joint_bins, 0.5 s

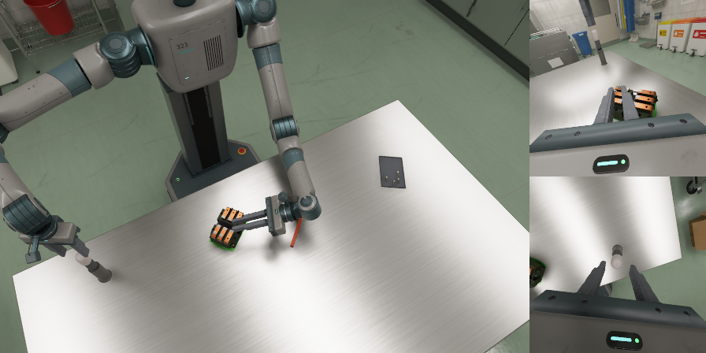R joints 74 83 -72 99 -92 92 46, 488 -600 244, -1 1 -100, -50 -87 0, 56. L joints 37 -4 -17 61 79 -97 92, 585 -126 115, -36 -87 -33, -91 40 -6, 17. Torso joints 753. Base. Camera 1089 -296 1293, -46 25 -85, 48 88 0

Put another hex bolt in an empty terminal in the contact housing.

128 128 128 128 128 128 128 112 129 168 117 159 129 115 100 33 128 128 128 128
